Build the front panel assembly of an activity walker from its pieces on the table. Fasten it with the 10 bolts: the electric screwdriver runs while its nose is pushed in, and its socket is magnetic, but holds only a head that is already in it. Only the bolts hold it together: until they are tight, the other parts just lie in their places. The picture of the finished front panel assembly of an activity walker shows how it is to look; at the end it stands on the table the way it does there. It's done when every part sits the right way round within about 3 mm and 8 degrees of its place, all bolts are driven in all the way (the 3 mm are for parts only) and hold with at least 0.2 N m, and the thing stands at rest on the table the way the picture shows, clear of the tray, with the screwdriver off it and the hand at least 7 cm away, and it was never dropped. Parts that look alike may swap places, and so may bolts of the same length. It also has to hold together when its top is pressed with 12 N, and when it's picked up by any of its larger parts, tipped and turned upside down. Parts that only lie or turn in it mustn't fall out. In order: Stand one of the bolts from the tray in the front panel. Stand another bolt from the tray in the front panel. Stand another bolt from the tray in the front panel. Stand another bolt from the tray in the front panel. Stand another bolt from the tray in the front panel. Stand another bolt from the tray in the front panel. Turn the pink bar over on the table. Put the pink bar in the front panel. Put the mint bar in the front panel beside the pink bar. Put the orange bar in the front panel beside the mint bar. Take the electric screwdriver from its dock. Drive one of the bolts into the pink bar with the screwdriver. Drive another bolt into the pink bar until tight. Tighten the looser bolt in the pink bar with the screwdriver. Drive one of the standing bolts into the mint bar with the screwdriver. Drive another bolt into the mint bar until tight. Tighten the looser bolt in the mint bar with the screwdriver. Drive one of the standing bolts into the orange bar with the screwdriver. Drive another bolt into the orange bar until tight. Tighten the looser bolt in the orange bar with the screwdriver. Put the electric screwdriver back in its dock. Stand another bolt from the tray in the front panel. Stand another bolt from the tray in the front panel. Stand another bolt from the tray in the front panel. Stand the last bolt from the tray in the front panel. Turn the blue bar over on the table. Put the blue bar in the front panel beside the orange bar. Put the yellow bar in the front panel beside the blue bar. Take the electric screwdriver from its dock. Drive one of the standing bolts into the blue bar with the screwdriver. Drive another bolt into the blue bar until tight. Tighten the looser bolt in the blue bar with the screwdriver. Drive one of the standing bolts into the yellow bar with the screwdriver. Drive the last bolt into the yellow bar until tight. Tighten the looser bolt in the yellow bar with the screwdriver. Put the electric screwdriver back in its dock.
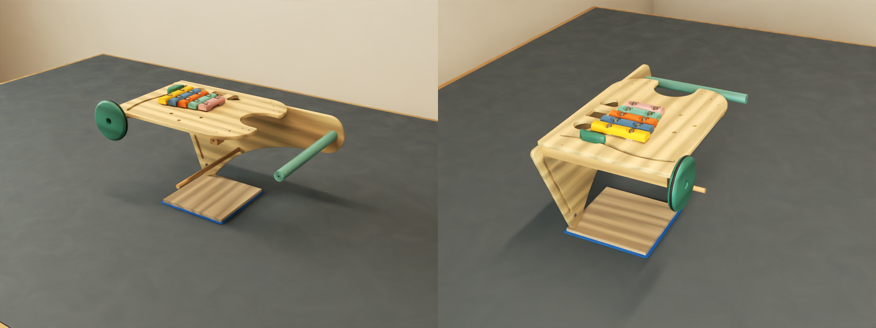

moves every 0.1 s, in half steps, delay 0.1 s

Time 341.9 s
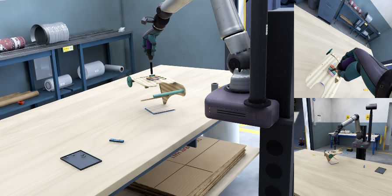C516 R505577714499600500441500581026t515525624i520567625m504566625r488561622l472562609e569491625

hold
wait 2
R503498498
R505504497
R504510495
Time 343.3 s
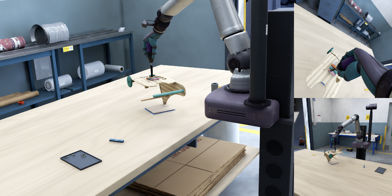C516 R505581714499600500441500581026t516525624i521566625m504566625r488561622l472562609e569491626

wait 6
R502498499
R502500499
hold
hold
hold
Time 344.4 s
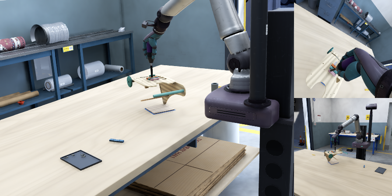C516 R505581714499600500441500581026t516525624i521566625m504566625r488561622l472562609e569492626

hold
hold
hold
hold
hold
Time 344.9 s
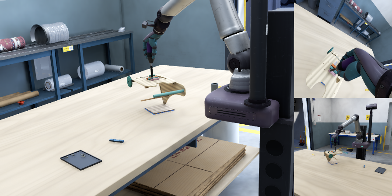C516 R505581714499600500441500581026t516525624i521566625m504566625r488561622l472562609e569492626

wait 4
R503498498t503534487
hold
R503500498
R502500499t504534487
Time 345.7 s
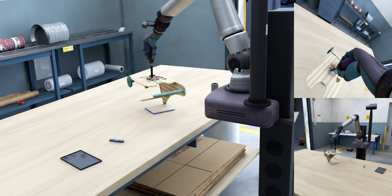C516 R505581714499600500441500581026t515525624i521566625m504566625r488561622l472562609e569492626

R503502501
R501500502
R502500499
hold
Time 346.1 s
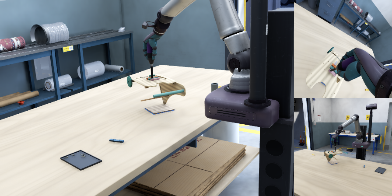C516 R505582714499600500441500581026t515525624i521566625m504566625r488561622l472562609e568492626

R503498498
R506498498502500499500
R506498501
R504498502
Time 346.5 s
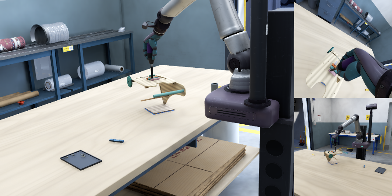C516 R506582714499600500441500581026t515525624i521566625m504566625r488561622l472562609e568492626

R501498502
R500498500
hold
R502500499
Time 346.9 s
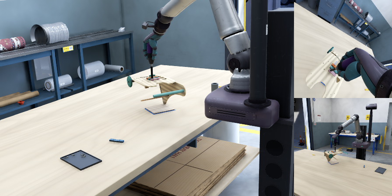C516 R505582714500600500441500581026t516525624i521566625m505566625r488561622l472562609e568492626

hold
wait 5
R504498499
hold
hold
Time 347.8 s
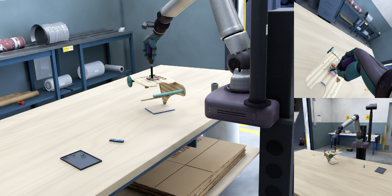C516 R505582714500600500441500581026t516525624i521566625m505566625r488561622l472562609e568492626

hold
hold
hold
hold
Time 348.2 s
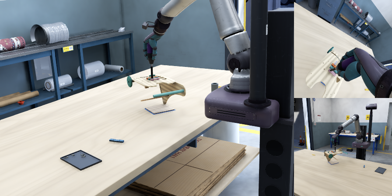C516 R506582714500600500441500581026t516525624i521566625m505566625r488561622l472562609e568492626

R500498500
R498496501
R498498501
R498498501
hold
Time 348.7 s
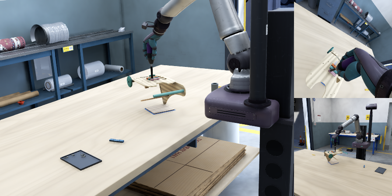C516 R505582714500600500441500581026t516525624i521566625m505566625r488561622l472562609e568492626

hold
hold
hold
R504498499
hold
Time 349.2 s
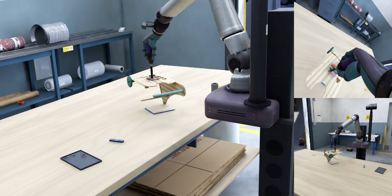C516 R505582714500600500441500581026t516525624i521566625m504566625r488561622l472562609e568492626

hold
hold
hold
hold
hold
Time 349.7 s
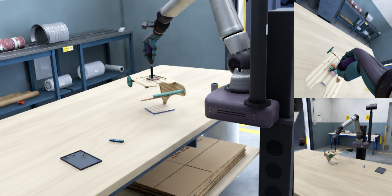C516 R505582714500600500441500581026t516525624i521566625m505566625r488561622l472562609e568492626

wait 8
R503498501
R502498503
hold
hold
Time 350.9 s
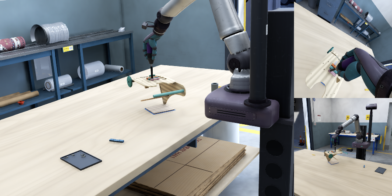C516 R505582714500600500441500581026t516525624i521566625m505566625r488561622l472562609e568492627

hold
hold
R502498499
hold
R503498498
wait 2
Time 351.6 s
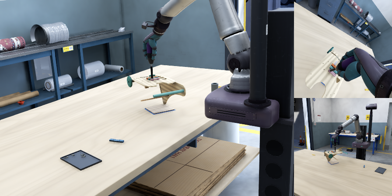C516 R505582714500600500441500581026t516525624i521566625m505566625r488561622l472562609e568492627

R502498499
hold
hold
hold
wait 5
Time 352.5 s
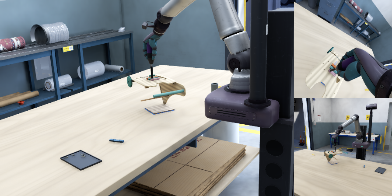C516 R505582714500600500441500581026t516525624i521566625m505566625r488561622l472562609e568492626

hold
R502500499
R502502499
R502506499
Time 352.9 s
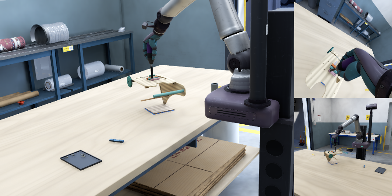C516 R505582714500600500441500581026t516525624i521566625m505566625r488561622l472562609e568492626

R502508499
R502510499i499480493
hold
R502510499
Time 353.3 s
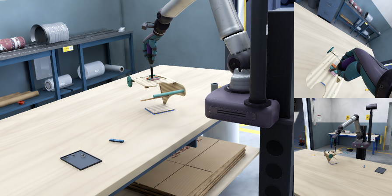C516 R505583714500600500442500581026t516525624i522566625m505566625r488561622l472562609e568492627

hold
Rm500489496
hold
hold
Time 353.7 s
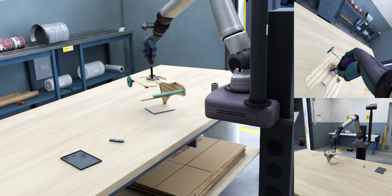C516 R505583714500600500441500581026t516525624i522566625m504566625r488561622l472562609e568492627

hold
R503508498
hold
hold
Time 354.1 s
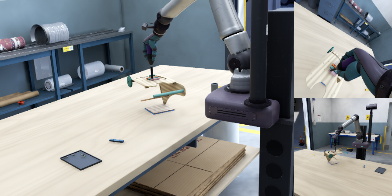C516 R505583714500600500441500581026t515525624i522566625m504566625r488561622l472562609e568492627

hold
hold
hold
hold
